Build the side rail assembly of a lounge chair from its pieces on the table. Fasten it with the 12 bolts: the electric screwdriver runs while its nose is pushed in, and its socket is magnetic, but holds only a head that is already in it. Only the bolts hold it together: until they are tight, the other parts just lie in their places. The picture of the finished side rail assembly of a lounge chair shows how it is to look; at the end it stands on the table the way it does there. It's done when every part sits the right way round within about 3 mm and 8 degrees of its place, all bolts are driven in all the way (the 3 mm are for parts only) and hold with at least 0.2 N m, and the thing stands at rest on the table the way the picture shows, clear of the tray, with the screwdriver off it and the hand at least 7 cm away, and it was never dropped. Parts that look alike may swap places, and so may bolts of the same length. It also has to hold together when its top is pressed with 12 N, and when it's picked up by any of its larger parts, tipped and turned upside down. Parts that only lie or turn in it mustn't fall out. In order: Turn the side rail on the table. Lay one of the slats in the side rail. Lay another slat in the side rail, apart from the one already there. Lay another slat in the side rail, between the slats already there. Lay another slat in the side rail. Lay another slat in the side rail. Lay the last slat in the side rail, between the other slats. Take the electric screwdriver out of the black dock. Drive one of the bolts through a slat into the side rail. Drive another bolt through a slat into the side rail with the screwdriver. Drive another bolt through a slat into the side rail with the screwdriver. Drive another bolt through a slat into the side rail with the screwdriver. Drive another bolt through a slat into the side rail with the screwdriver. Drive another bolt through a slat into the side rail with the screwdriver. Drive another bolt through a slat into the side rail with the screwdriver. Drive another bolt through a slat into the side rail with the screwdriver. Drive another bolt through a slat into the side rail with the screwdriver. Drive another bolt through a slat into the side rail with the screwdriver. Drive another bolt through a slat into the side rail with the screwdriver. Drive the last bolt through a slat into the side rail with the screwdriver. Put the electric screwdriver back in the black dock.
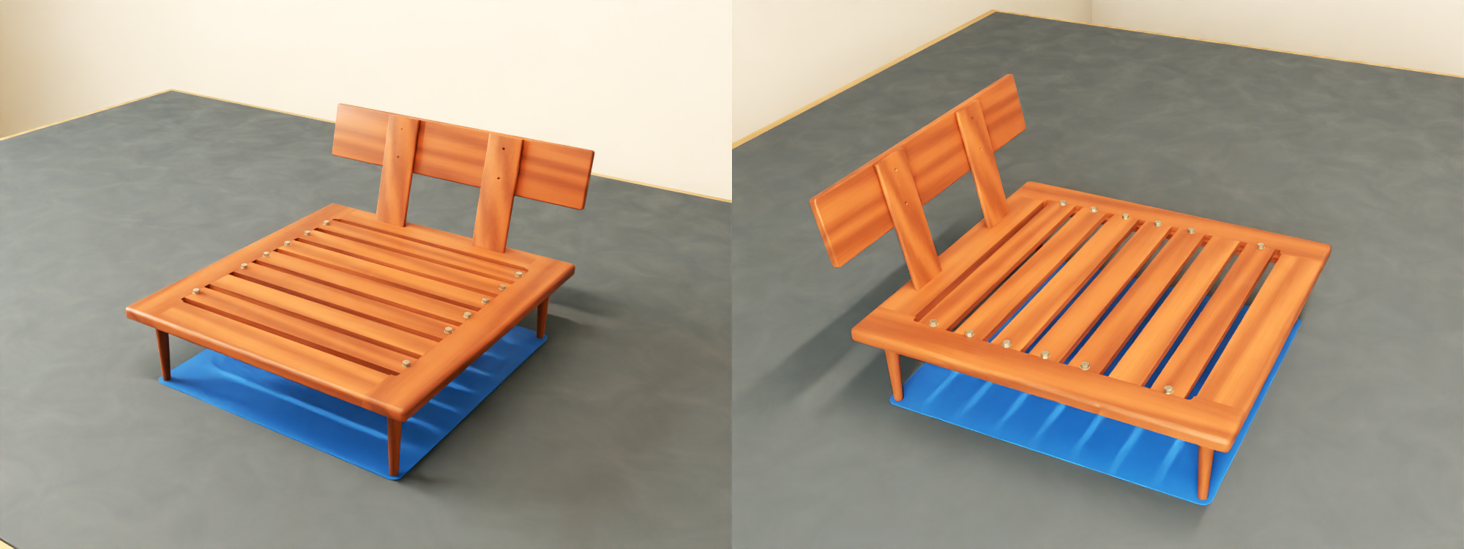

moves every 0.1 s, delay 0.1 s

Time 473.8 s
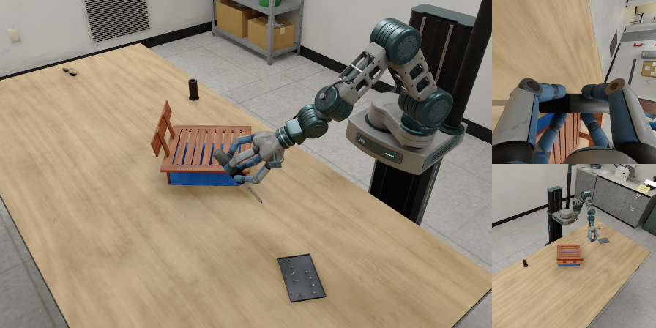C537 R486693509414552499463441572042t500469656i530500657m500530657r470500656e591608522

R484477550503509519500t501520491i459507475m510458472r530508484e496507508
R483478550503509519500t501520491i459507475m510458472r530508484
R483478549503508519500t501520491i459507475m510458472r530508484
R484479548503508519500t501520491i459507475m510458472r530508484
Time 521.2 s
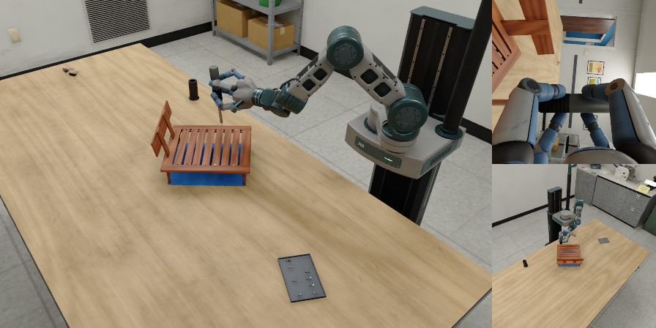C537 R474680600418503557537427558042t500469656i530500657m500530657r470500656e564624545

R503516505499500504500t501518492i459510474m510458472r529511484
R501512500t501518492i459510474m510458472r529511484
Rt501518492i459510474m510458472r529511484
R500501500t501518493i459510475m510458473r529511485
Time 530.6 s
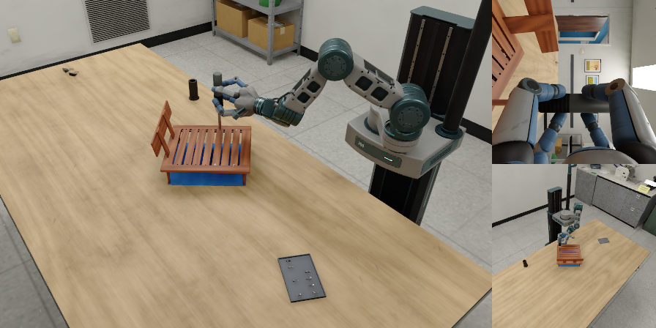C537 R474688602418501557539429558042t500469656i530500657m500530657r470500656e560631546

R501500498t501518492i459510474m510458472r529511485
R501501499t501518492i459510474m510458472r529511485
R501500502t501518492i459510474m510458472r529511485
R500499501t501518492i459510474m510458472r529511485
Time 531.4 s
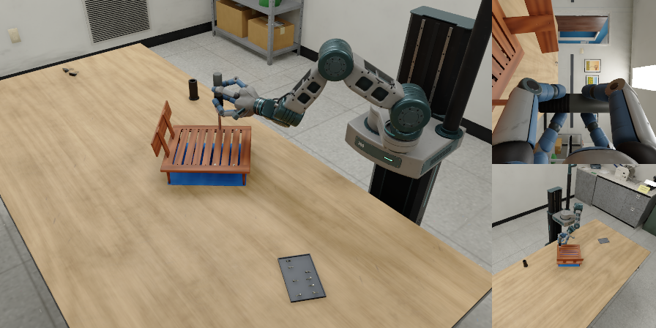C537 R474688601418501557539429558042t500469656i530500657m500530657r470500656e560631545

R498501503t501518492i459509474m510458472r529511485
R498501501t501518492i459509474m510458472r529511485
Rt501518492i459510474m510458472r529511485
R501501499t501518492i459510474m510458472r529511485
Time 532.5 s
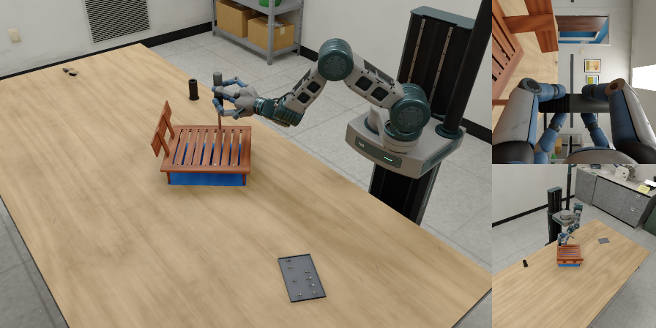C537 R474688602418501557539429558042t500469656i530500657m500530657r470500656e560631546

Rt501518492i459509474m510458472r529511485
Rt501518492i459509474m510458472r529511485
Rt501518492i459509474m510458472r529511485
Rt501518492i459509474m510458472r529511485
Rt501518492i459509474m510458472r529511485
Rt501518492i459509474m510458472r529511485
Rt501518492i459509474m510458472r529511485
Rt501518492i459509474m510458472r529511485
Rt501518492i459509474m510458472r529511485
Rt501518492i459509474m510458472r529511485
Rt501518493i459509474m510458473r529511486
Rt501518493i459509474m510458473r529511486
Rt501518492i459509474m510458472r529511485
Rt501518492i459509474m510458472r529511485
Rt501518493i459509474m510458473r529511485
Rt501518493i459509474m510458473r529511485
Rt501518493i459509474m510458473r529511485
Rt501518492i459509474m510458472r529511485
Rt501518492i459509474m510458472r529511485
Rt501518492i459509474m510458472r529511485
Rt501518493i459509474m510458473r529511485
Rt501518493i459509474m510458473r529511485
Rt501518493i459509474m510458473r529511485
Rt501518492i459509474m510458472r529511485
Rt501518492i459509474m510458472r529511485
R500499500t501518493i459509474m510458473r529511485
Rt501518493i459509474m510458473r529511485
R501499500t501518493i459509474m510458473r529511485
Rt501518492i459509474m510458472r529511485
R499499499t501518492i459509474m510458473r529511485
R498499499t501518492i459509474m510458473r529511485
R500499497t501518493i459509474m510458473r529511485
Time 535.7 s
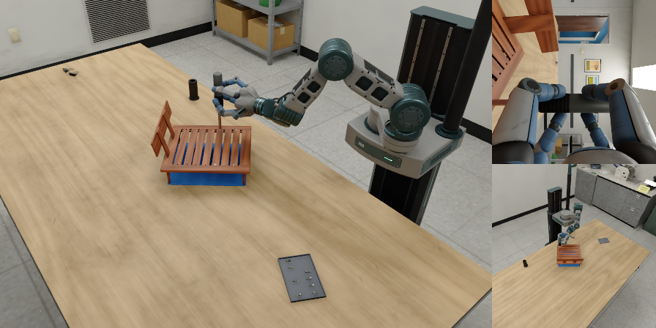C537 R474688602418501557539429558042t500469656i530500657m500530657r470500656e560631545

R502499498t501518493i459509474m510458473r529511485
R501499501t501518493i459509474m510458473r529511485
R499500502t501518492i459509474m510458473r529511485
R498500499t501518492i459509474m510458473r529511485
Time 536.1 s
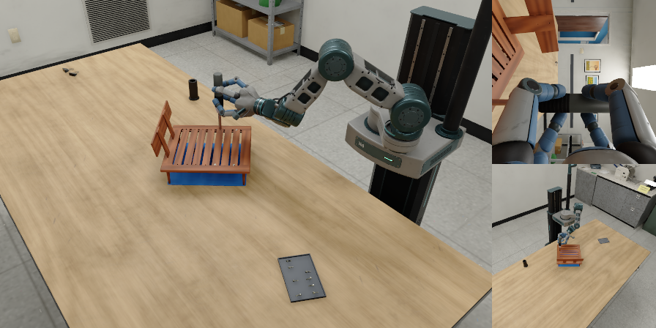C537 R474688602418501557539429558042t500469656i530500657m500530657r470500656e560631545

Rt501518492i459509474m510458473r529511485
Rt501518493i459509474m510458473r529511485
R500499501t501518493i459509474m510458473r529511485
Rt501518493i459509474m510458473r529511485
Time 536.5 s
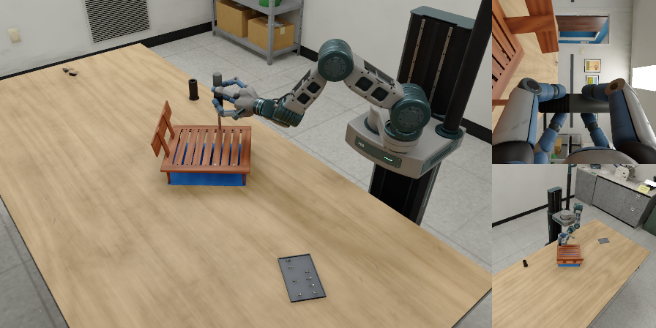C537 R474688601418501557539429558042t500469656i530500657m500530657r470500656e560631545

Rt501518493i459509474m510458473r529511485
Rt501518492i459509474m510458473r529511485
R501499500t501518492i459509474m510458473r529511485
Rt501518492i459509474m510458473r529511485
Rt501518493i459509474m510458473r529511485
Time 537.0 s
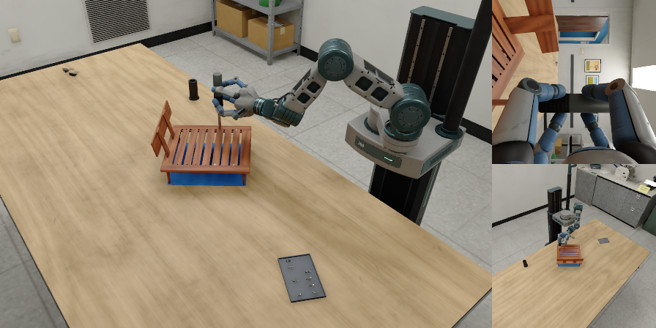C537 R474688601418501557539429558042t500469656i530500657m500530657r470500656e560631545

R500499500t501518493i459509474m510458473r529511485
Rt501518493i459509474m510458473r529511485
Rt501518492i459509474m510458473r529511485
Rt501518492i459509474m510458473r529511485
Rt501518492i459509474m510458473r529511485
Rt501518493i459509474m510458473r529511485
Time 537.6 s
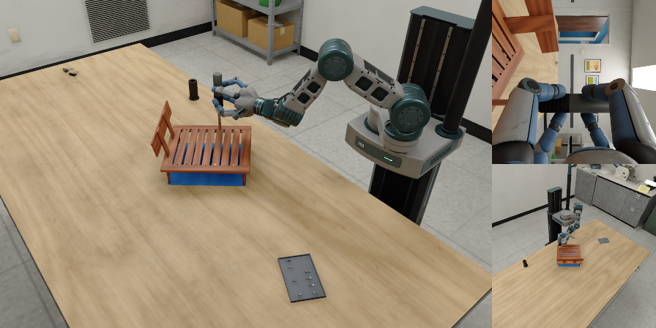C537 R474688602418501557539429558042t500469656i530500657m500530657r470500656e560631545

Rt501518493i459509474m510458473r529511485
Rt501518493i459509474m510458473r529511485
Rt501518492i459509474m510458473r529511485
Rt501518492i459509474m510458473r529511485
Rt501518492i459509474m510458473r529511485
Rt501518493i459509474m510458473r529511485
Rt501518493i459509474m510458473r529511485
Rt501518493i459509474m510458473r529511485
Rt501518492i459509474m510458473r529511485
Rt501518492i459509474m510458473r529511485
Rt501518492i459509474m510458473r529511485
Rt501518493i459509474m510458473r529511485
Rt501518493i459509474m510458473r529511485
Rt501518493i459509474m510458473r529511485
Rt501518492i459509474m510458473r529511485
Rt501518492i459509474m510458473r529511485
R500501500t501518492i459509474m510458473r529511485
R500504500t501518492i459509474m510458473r529511485
R500506500t501518493i459509474m510458473r529511485
R500507500t501518493i459509474m510458473r529511485
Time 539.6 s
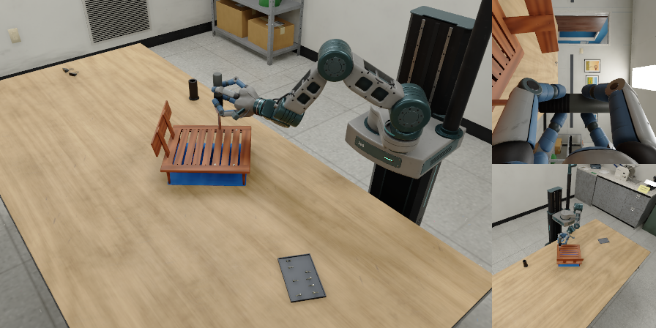C537 R474688601417500556539429558042t500469656i530500657m500530657r470500656e559632545

Rt501518493i459509474m510458473r529511485
Rt501518493i459509474m510458473r529511485
R500505500t501518493i459509474m510458473r529511485
Rt501518493i459509474m510458473r529511485
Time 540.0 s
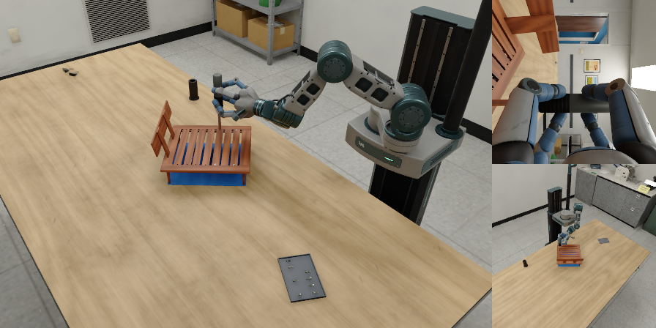C537 R474689601417500556540429558042t500469656i531500657m500530657r470500656e559633545

Rt501518493i459509474m510458473r529511485
R501505500t501518493i459509474m510458473r529511485
Rt501518493i459509474m510458473r529511485
R500506500t501518493i459509474m510458473r529511485
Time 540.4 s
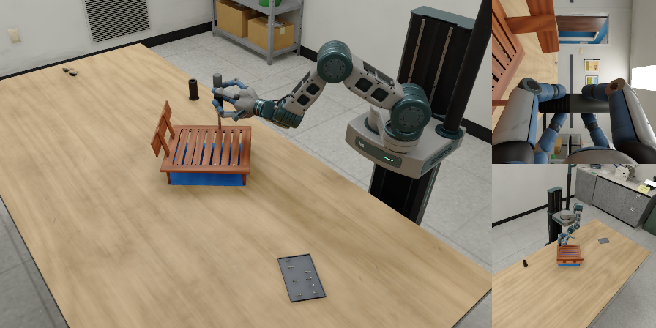C537 R474689601417500556540429558042t500469656i531500657m500530657r470500656e559633545

Rt501518492i459509474m510458473r529511485
Rt501518492i459509474m510458473r529511485
Rt501518493i459509474m510458473r529511485
Rt501518493i459509474m510458473r529511485
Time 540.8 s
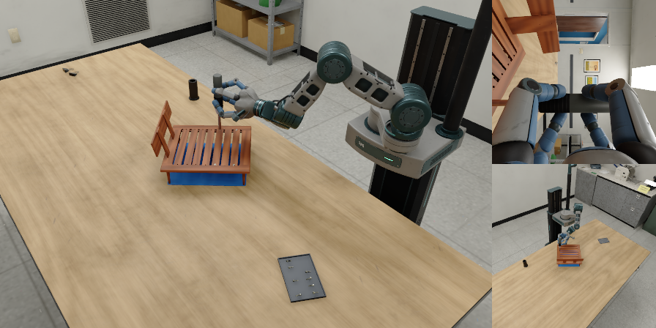C537 R474689601417500556540429558042t500469656i531500657m500530657r470500656e559633545

Rt501518493i459509474m510458473r529511485
Rt501518493i459509474m510458473r529511485
R500505500t501518493i459509474m510458473r529511485
Rt501518493i459509474m510458473r529511485
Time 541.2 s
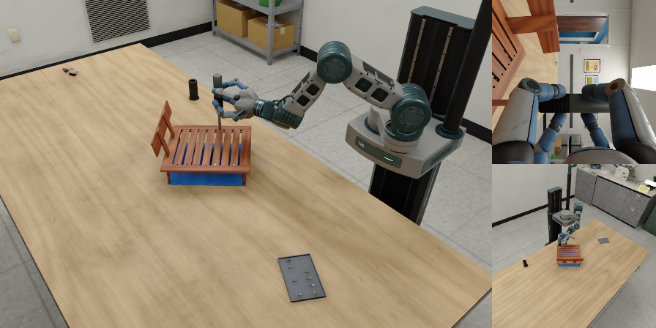C537 R474689601417500556539429558042t500469656i531500657m500530657r470500656e559633545

R500506500t501518493i459509474m510458473r529511485
Rt501518493i459509474m510458473r529511485
Rt501518493i458509474m510458473r529511485
Rt501518493i458509474m510458473r529511485
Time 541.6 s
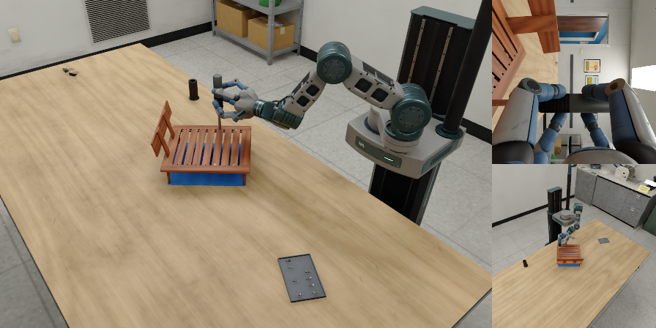C537 R474690601417500556540429558042t500469656i531500657m500530657r470500656e559634545

Rt501518493i458509474m510458473r529511485
Rt501518493i459509474m510458473r529511485
Rt501518493i459509474m510458473r529511485
Rt501518493i458509474m510458473r529511485
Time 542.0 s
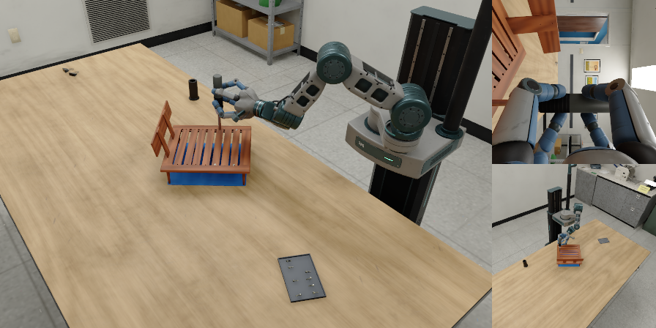C537 R474690601417500556539429558042t500469656i531500657m500530657r470500656e559634545

R501506501t501518493i458509474m510458473r529511485
Rt501518493i458509474m510458473r529511485
R500505500t501518493i459509474m510458473r529511485
R500505500t501518493i459509474m510458473r529511485
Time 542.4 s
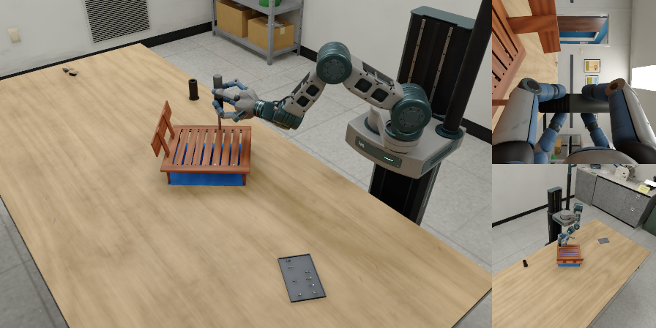C537 R474690602417500556540429558042t500469656i531500657m500530657r470500656e559634545

Rt501518493i458509474m510458473r529511485
Rt501518493i458509474m510458473r529511485
R500506500t501518493i458509474m510458473r529511485
Rt501518493i459509474m510458473r529511485
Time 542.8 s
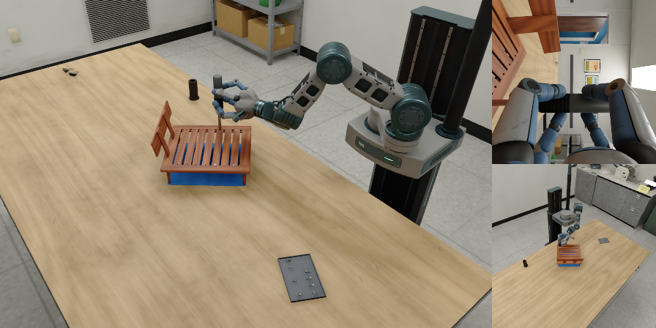C537 R474690601417500556539429558042t500469656i530500657m500530657r470500656e559634545

R500505501499501500500t501518493i459509474m510458473r529511485
Rt501518493i459509474m510458473r529511485
Rt501518493i459509474m510458473r529511485
Rt501518493i459509474m510458473r529511485
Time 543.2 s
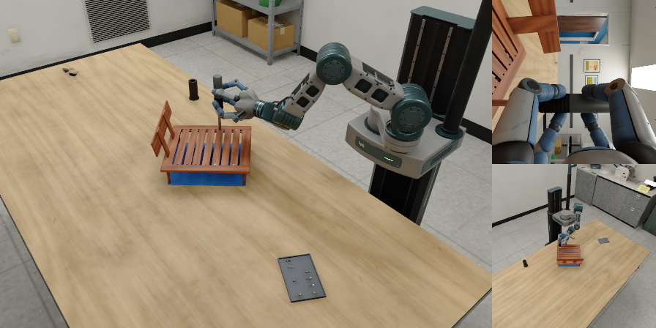C537 R474690601418500557540429558042t500469656i530500657m500530657r470500656e559634545

Rt501518493i459509474m510458473r529511485
R500506500t501518493i459509474m510458473r529511485
Rt501518493i459509474m510458473r529511485
Rt501518493i459509474m510458473r529511485
R500505501t501518493i459509474m510458473r529511485
Rt501518493i459509474m510458473r529511485
Rt501518493i459509474m510458473r529511485
Rt501518493i459509474m510458473r529511485
Rt501518493i459509474m510458473r529511485
Rt501518493i459509474m510458473r529511485
Rt501518493i459509474m510458473r529511485
Rt501518493i459509474m510458473r529511485
Rt501518493i459509474m510458473r529511485
Rt501518493i459509474m510458473r529511485
R500504500t501518493i459509474m510458473r529511485
R501501500t501518493i459509474m510458473r529511485
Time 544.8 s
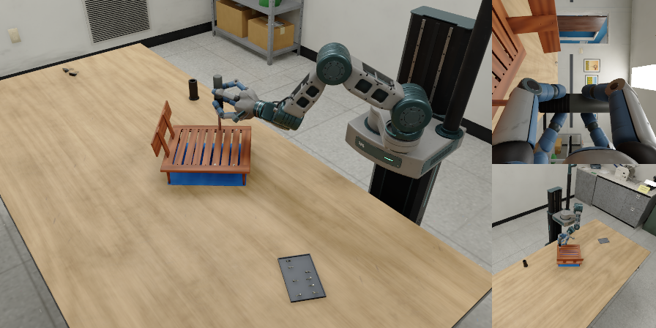C537 R474690601418500557540429558042t500469656i530500657m500530657r470500656e559634545

R500500500t501518493i459509474m510458473r529511485
R499499500t501518493i459509474m510458473r529511485
R499498500t501518493i459509474m510458473r529511485
R500497500t501518493i459509474m510458473r529511485
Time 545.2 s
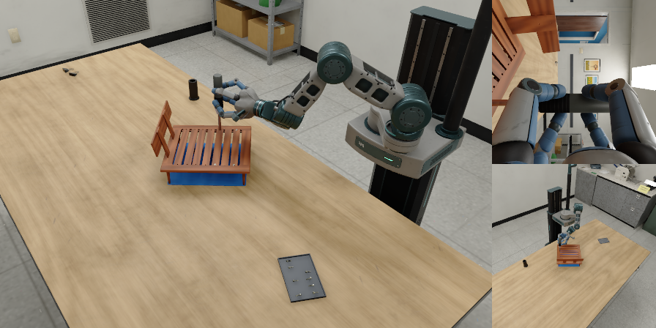C537 R474689601418500557540429558042t500469656i530500657m500530657r470500656e559633545

R500495500t501518493i459509474m510458473r529511485
R500493500t501518493i459509474m510458473r529511485
R500491500t501518493i459509474m510458473r529511485
R500492501t501518493i459509474m510458473r529511485
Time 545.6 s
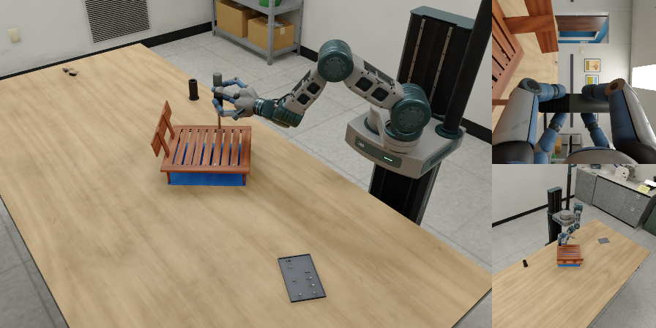C537 R474688601418501557540429558042t500469656i530500657m500530657r470500656e560632545

R500494501t501518493i459509474m510458473r529511485
Rt501518493i459509474m510458473r529511485
R500499500t501518493i459509474m510458473r529511485
Rt501518493i459509474m510458473r529511485
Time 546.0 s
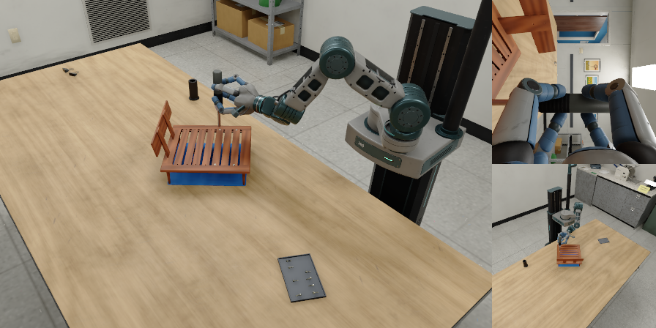C537 R474686602418501557540429558042t500469656i530500657m500530657r470500656e560630545

Rt501518493i459509474m510458473r529511485
Rt501518493i459509474m510458473r529511485
Rt501518493i459509474m510458473r529511485
Rt501518492i459509474m510458473r529511485
Rt501518492i459509474m510458473r529511485
Rt501518493i459509474m510458473r529511485
Rt501518493i459509474m510458473r529511485
Rt501518493i459509474m510458473r529511485
Rt501518493i459509474m510458473r529511485
Rt501518493i459509474m510458473r529511485
Rt501518492i459509474m510458473r529511485
Rt501518492i459509474m510458473r529511485
Rt501518493i459509474m510458473r529511485
Rt501518493i459509474m510458473r529511485
Rt501518493i459509474m510458473r529511485
Rt501518492i459509474m510458472r529511484
Rt501518492i459509474m510458472r529511484
Rt501518492i459509474m510458473r529511485
Rt501518492i459509474m510458473r529511485
Rt501518493i459509474m510458473r529511485
Rt501518493i459509474m510458473r529511485
Rt501518493i459509474m510458473r529511485
Rt501518492i459509474m510458473r529511485
Rt501518492i459509474m510458473r529511485
Rt501518492i459509474m510458473r529511485
Rt501518492i459509474m510458473r529511485
Rt501518492i459509474m510458473r529511485
Rt501518493i459509474m510458473r529511485
Rt501518493i459509474m510458473r529511485
Rt501518492i459509474m510458473r529511485
Rt501518492i459509474m510458473r529511485
Rt501518492i459509474m510458473r529511485
Rt501518492i459509474m510458473r529511485
Rt501518492i459509474m510458473r529511485
Rt501518492i459509474m510458473r529511485
Rt501518493i459509474m510458473r529511485
Rt501518493i459509474m510458473r529511485
Rt501518492i459509474m510458473r529511485
Rt501518492i459509474m510458473r529511485
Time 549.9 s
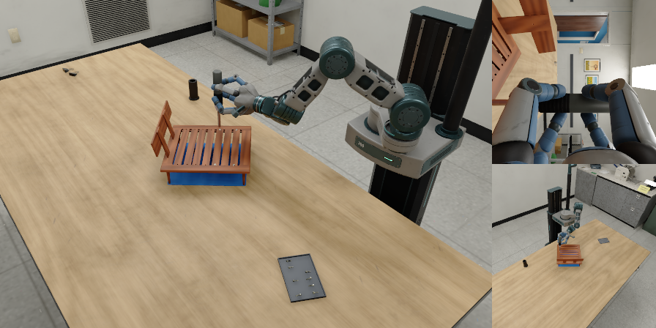C537 R474686602418501557540429558042t500469656i530500657m500530657r470500656e560630545

Rt501518492i459509474m510458473r529511485
Rt501518492i459509474m510458473r529511485
Rt501518492i459509474m510458473r529511485
Rt501518492i459509474m510458473r529511485
Rt501518493i459509474m510458473r529511485
Rt501518493i459509474m510458473r529511485
Rt501518492i459509474m510458473r529511485
Rt501518492i459509474m510458473r529511485
Rt501518492i459509474m510458473r529511485
Rt501518492i459509474m510458473r529511485
Rt501518492i459509474m510458473r529511485
Rt501518492i459509474m510458473r529511485
Rt501518492i459509474m510458473r529511485
Rt501518492i459509474m510458473r529511485
Rt501518493i459509474m510458473r529511485
Rt501518493i459509474m510458473r529511485
Rt501518492i459509474m510458473r529511485
Rt501518492i459509474m510458473r529511485
Rt501518492i459509474m510458473r529511485
Rt501518492i459509474m510458473r529511485
Rt501518492i459509474m510458473r529511485
Rt501518492i459509474m510458473r529511485
Rt501518492i459509474m510458473r529511485
Rt501518492i459509474m510458473r529511485
Rt501518492i459509474m510458473r529511485
Rt501518493i459509474m510458473r529511485
Rt501518493i459509474m510458473r529511485
Rt501518492i459509474m510458473r529511485
Rt501518492i459509474m510458473r529511485
Rt501518492i459509474m510458473r529511485
Rt501518492i459509474m510458473r529511485
Rt501518492i459509474m510458473r529511485
Rt501518492i459509474m510458473r529511485
Rt501518492i459509474m510458473r529511485
Rt501518492i459509474m510458473r529511485
Rt501518492i459509474m510458473r529511485
Rt501518493i459509475m510458473r529511485
Rt501518493i459509475m510458473r529511485
Rt501518492i459509474m510458473r529511485
Rt501518492i459509474m510458473r529511485
R500496499t501518492i459509474m510458473r529511485
R501490496500499499500t501518492i459509474m510458473r529511485
R503484488499498497500t501518492i459509474m510458473r529511485
R505482476498495494500t501518492i459509474m510458473r529511485
